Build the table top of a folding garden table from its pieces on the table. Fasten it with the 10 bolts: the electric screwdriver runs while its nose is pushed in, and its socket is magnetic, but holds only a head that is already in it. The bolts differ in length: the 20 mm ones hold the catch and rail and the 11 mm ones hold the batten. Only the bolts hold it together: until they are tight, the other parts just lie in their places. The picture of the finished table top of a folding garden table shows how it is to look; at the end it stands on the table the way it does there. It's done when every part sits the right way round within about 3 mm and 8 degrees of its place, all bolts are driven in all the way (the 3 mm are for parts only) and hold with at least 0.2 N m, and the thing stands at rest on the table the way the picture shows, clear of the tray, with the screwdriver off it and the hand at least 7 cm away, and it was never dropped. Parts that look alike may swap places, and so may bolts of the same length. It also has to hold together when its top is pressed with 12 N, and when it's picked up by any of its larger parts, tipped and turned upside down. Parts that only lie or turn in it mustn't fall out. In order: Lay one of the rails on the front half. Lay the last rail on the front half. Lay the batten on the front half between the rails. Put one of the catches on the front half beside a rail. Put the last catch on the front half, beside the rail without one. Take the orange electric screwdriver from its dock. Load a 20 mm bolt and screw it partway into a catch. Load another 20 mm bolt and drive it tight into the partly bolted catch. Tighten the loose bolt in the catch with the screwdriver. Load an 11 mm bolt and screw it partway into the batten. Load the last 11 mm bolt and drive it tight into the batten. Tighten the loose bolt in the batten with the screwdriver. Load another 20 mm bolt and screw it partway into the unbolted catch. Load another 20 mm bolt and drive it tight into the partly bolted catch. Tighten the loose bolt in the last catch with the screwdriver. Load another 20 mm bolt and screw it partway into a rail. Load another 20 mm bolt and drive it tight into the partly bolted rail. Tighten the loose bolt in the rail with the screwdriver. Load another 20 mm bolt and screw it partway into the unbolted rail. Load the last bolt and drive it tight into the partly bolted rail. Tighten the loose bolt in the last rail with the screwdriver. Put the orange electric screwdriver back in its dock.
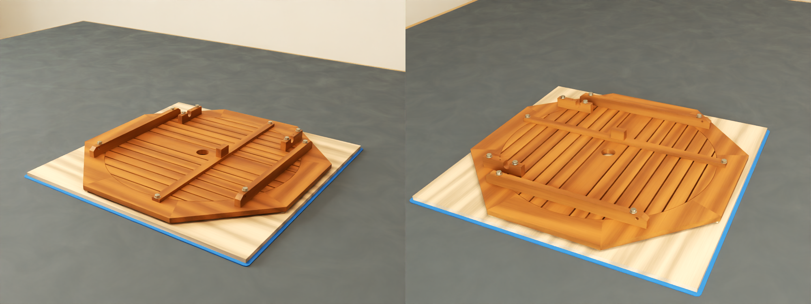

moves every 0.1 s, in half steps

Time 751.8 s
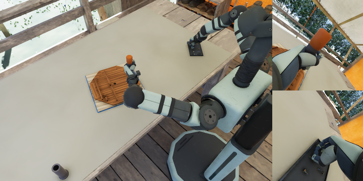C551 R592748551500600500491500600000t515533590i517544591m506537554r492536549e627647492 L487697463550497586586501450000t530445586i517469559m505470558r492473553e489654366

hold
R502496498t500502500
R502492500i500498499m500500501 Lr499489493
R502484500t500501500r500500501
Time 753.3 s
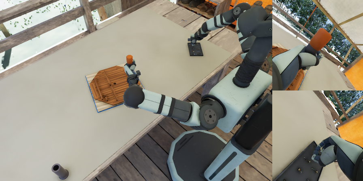C551 R593742551500600500491500600000t515533590i516544591m506537558r492535552e628642490 L487697463550497586586501450000t530445586i517469559m504470558r492473553e489654366

hold
Lm501491489
Rm500500501
hold
hold
hold
hold
hold
Lm500491489
hold
hold
hold
Lr499490492
hold
hold
Lm500491489
hold
hold
hold
Li501493488
hold
hold
Lr499490491
hold
hold
hold
hold
hold
Lr499490492
hold
hold
Li502493488
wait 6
Lr500489493
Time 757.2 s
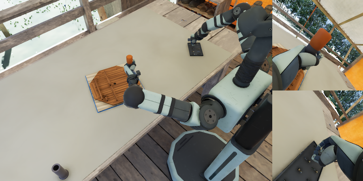C551 R593742551500600500491500600000t515533590i516544591m506537559r492535552e628642490 L487697463550497586586501450000t530445586i517469558m505470558r492473552e489654366

hold
hold
hold
hold
Lr499490492
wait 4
R502490498 L504488499500500502500
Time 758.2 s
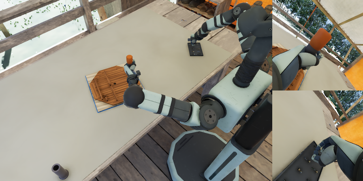C551 R593742551500600500491500600000t515533590i516544591m506537559r492535552e628642490 L487697463550497586586501450000t530445586i517469559m505470558r492473553e489654366

R500480498498502500500 L508478499
R497472494494506501500 L522476501505504507500
R490468487488510502500 L540482503511506511500
R484472482483512504500 L560488508516510518500
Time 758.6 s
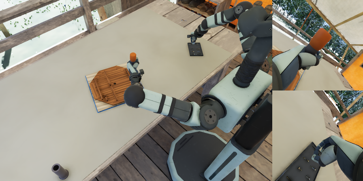C551 R591736549499600494497506600000t515533590i516544591m506537559r492535552e629639489 L493693464553495585585510448000t530445586i517469559m505470558r492473553e489653366

R480478479481516504500 L575492510522512521500
R482482480481516506500 L584492509523514523500t498497497e485560522
R483484478479516505500 L586490509525514525500e483572508
R485484478479516503500 L588488509525514525500e487576510
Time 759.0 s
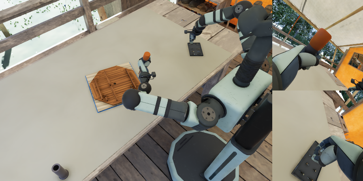C551 R587732544493598479508521597000t515533590i516544591m506537559r492535552e627638487 L511691466562491578575534444000t529445585i517469558m505470558r492473553e487664371

R483484478481516504500 L589490511525514525500e494574517
R482484480481516506500 L585490511525514525500t499497499r499490491e499568522
R482484480479516505500 L585492511525516525500e504560529
R482482480479516505500e490506503 L587486511525516525500e510550536
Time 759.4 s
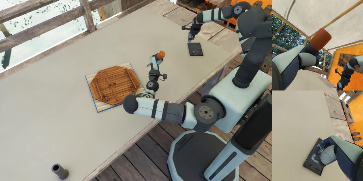C551 R582729539487593466519536592000t515533590i516544591m506537559r492535552e625638487 L529690468572489569561557445000t530445585i517469558m505470558r492473552e486679375

R485484478481516504500 L591488512525514525500
R484484480481516504500 L591484512525514525500e518536547
R484488480479516505500 L591488514525514525500
R482484480479516505500 L587486515525514525500
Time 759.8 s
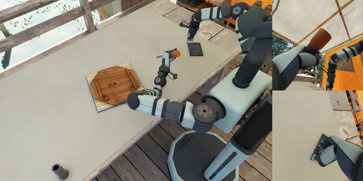C551 R578726535478587455528549582000t515533590i516544591m506537559r492535552e624640487 L549687472580491559544577453000t530445585i517469558m505470558r492473552e490687385

R483484478481516504500 L589486513525516525500r499490492
R485486478481514504500 L589488511525514525500t499496498
R483484478479514505500 L589488511525514525500
R483484478479516505500 L590486510523514525500
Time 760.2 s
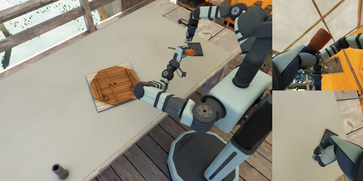C551 R574723531471580447534560572000t515533590i516544591m506537559r492535552e622641487 L566685474586495550526590464000t530445586i517469558m505470558r492473552e497686399

R483486476481516506500 L584486507523514525500i501493488
R485486476481516506500 L572486507520512521500
R485484476479516503500 L558488507516508516500
R485484476479516503500 L540492503511506511500e520500519
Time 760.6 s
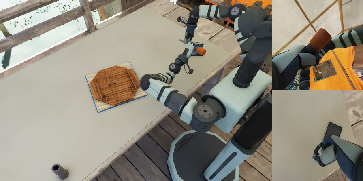C551 R571720526462570440540571557000t515533590i516544591m506537559r492535552e622642488 L582683476590502543509597477000t530445586i516469558m505470558r492473552e505684409

R483486474481516506500 L522494501507504509500r499489493
R483486474481516506500 L510496497
R483486474481516504500
R483484476479516503500
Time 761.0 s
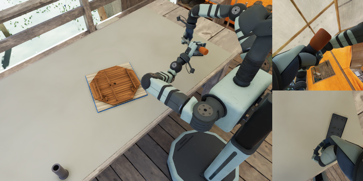C551 R567717521452559436543580541000t515533590i516544591m506537559r492535552e623642490 L586683477591504541505598480000t530445586i516469558m505470558r492472553e506684410

R483484476479516505500i500499500
R483484474481516506500 L498498498
R485486474481516504500
R483486476479514503500
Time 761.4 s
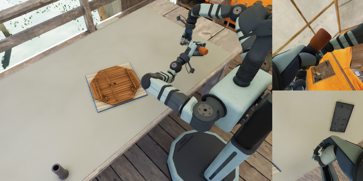C551 R562713516441546434545587521000t515533590i516544591m506537559r492535552e625644491 L586683477591504541505598479000t530445586i516469558m505470558r492472553e506684410

R481484477479514505500
R481484475481516506500 Lr500490492
R483486474481516506500
R483486472481516506500
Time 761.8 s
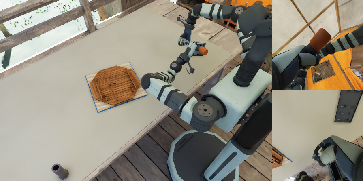C551 R558710512433536435543590505000t515533590i516544591m506537559r492535552e628648494 L586683477591504541506598479000t530445586i516469558m505470558r492473553e506684410

R482486471479516503500 Lt499495497i502493488m500491490
R481484473479516503500i500498499
R481484473481516506500
R483484474481516506500
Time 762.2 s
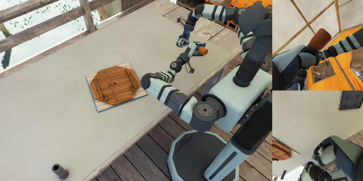C551 R553706506423522440538591484000t515533591i516544591m506537559r492535552e633652496 L585683477591504541506598479000t530445586i517469558m504470558r493473553e506684410

R485486474479516505500
R483486476481516504500
R481486475481514504500
R486488480485512504500 Lr499490492
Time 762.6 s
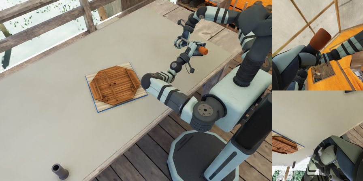C551 R550704502417513446534589469000t515533591i516543591m506537559r492535552e638659498 L586683477591504541505598479000t530445586i517469558m504470558r493473553e506684410

R494490487492508503500 Lm501491489
R497492492496504501500
Lt498496497
hold
Lm500491489
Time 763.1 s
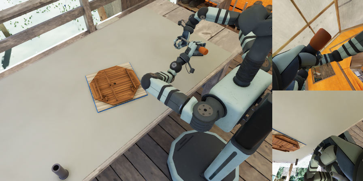C551 R548702501415510449531588464000t515533591i516543591m506537559r492535552e641661499 L586683477591504541506598479000t530445585i517469558m505470558r492473553e506684410

hold
Lt499496498
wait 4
Lr499490491
Lm500491489
hold
hold
hold
Lt498496498
hold
Lr499490492
hold
hold
hold
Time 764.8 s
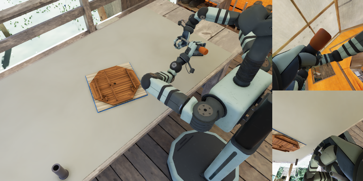C551 R549702501415510449532588464000t515533591i516543591m506537559r492535552e641661499 L586683477591504541506598479000t530445586i517469558m505470558r492473552e506684410

Rt499501499
hold
hold
Lt499496497
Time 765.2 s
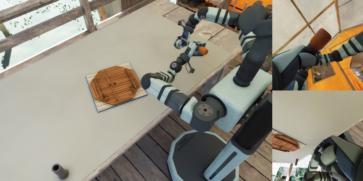C551 R549702501415510449531588464000t514533590i516543591m506537559r492535552e641661499 L586683477591504541506598479000t530445586i517469558m505470558r492473552e506684410

Li501492488
Lr499489493
hold
hold
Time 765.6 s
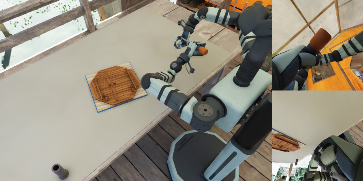C551 R549702501415510449531588464000t514533590i516543591m506537559r492535552e641661499 L586683477591504541506598479000t530445585i516469558m505470558r492472553e506684410

Lm500491488
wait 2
Rt501501499
Lt499497498
Lr500490492
Rt500502500
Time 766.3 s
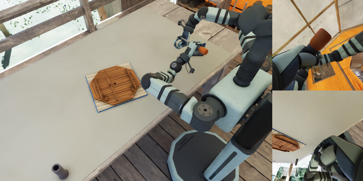C551 R549702501415510449531588464000t515532590i516543591m506537559r492535552e641661499 L586683477591504541506598479000t530445585i516469558m504470558r492472553e506684410

hold
hold
hold
Rt500501499 Lm500491489
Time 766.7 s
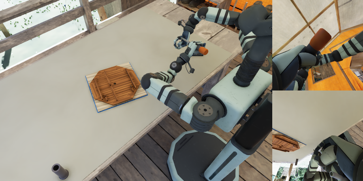C551 R549702501415510449532588464000t514533591i516543592m506537559r492535552e641661499 L586683477591504541506598479000t530445585i516469558m504470558r493473553e506684410

Lr499490492
Li502493488
hold
hold
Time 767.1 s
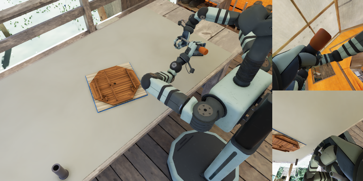C551 R549702501415510449531588464000t514533590i516543591m506537559r492535552e641661499 L586683477591504541506598479000t530445585i517469558m504470558r492473553e506684410

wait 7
Lt499496498
hold
Lm501491489
hold
hold
L500498498496498501500i502492489
L500496498492494501500
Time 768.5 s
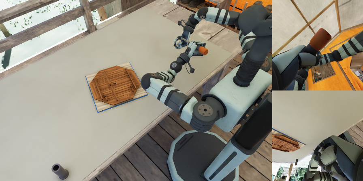C551 R549702501415510449532588464000t514533590i516543591m506537559r492535552e641661499 L586683477591504542505597478000t530445586i517469558m505470558r492473553e506683410

L502494500484490498500m500491489
L503492504478486495500t498496498
L503490508472484494500
L503490508470482496500
